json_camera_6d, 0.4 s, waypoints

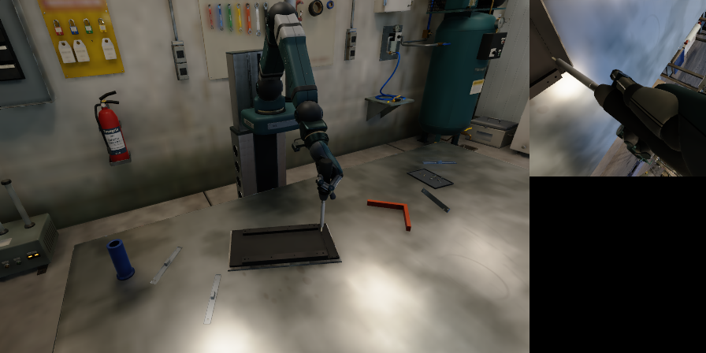R 134 48 729, -43 81 -40, 89 44 -6, 0, tips 66 96 77, 21 38 78, 5 34 72. Base. Camera 600, -5 -88 -47
{"arm": {"position": [0.134, 0.048, 0.729], "rotation": [-0.127, 0.383, 0.915, 0.894, 0.444, -0.062], "gripper": 0.000, "thumb": [0.066, 0.096, 0.077], "index": [0.021, 0.038, 0.078], "middle": [0.005, 0.034, 0.072]}, "base": [0.000, 0.000, 0.000]}

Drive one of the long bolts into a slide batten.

{"arm": {"position": [0.123, 0.064, 0.735], "rotation": [-0.130, 0.381, 0.916, 0.889, 0.454, -0.062], "gripper": 0.000, "thumb": [0.064, 0.096, 0.079], "index": [0.022, 0.039, 0.072], "middle": [0.005, 0.037, 0.062]}, "base": [0.000, 0.000, 0.000]}
